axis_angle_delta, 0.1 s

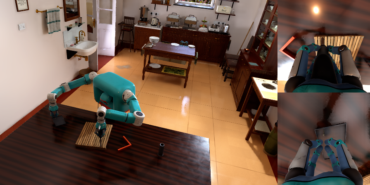R 545 -246 809, 0 1 -100, -34 94 1, 11, tips 0 -12 123, 12 0 123, 0 12 123, -12 0 123. L 457 357 920, 6 0 -100, 99 -11 6, 22, tips 0 18 122, 19 0 122, 0 -17 122, -15 0 122. Base. Camera 1261 1415 2069, -66 -57 -49, -69 72 8

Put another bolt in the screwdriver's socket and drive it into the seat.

right position: 0.0 0.0 0.0; gripper: 1.1; thumb: 0.0 0.0 0.0; index: 0.0 0.0 0.0; middle: 0.0 -0.1 0.0; ring: 0.1 0.0 0.0
left position: 0.0 0.0 -0.5; rotation: 0.21 0.98 0.01 0.1; gripper: 0.7; thumb: 0.2 -1.9 -1.1; index: -3.2 -0.5 -2.2; middle: 0.9 3.1 -2.1; ring: 2.1 -0.6 -1.3
base: 0.0 0.0 0.0
